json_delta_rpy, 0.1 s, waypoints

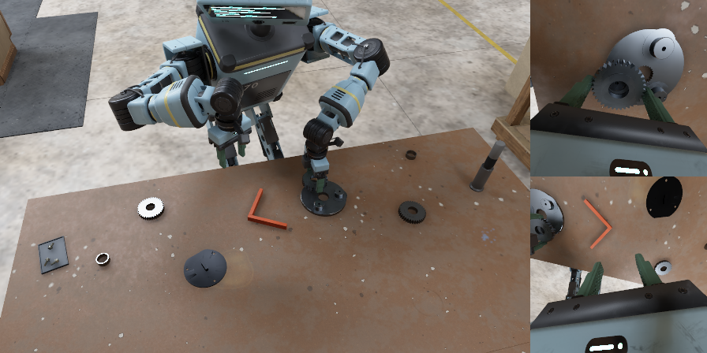R 503 -283 285, 0 0 -100, 26 -97 0, 57. L 512 7 57, 1 3 -100, 97 -23 1, 87. Base. Camera 1276 -578 1078, -61 31 -73, 47 88 -1

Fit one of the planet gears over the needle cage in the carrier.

{"right": {"position": {"x": -0.4, "y": 0.6, "z": 0.1}, "rotation": {"roll": 0.4, "pitch": 0.0, "yaw": 0.0}}, "left": {"position": {"x": -1.5, "y": -1.0, "z": -3.0}, "rotation": {"roll": 2.4, "pitch": -0.7, "yaw": 0.0}, "grip": 0.69}}
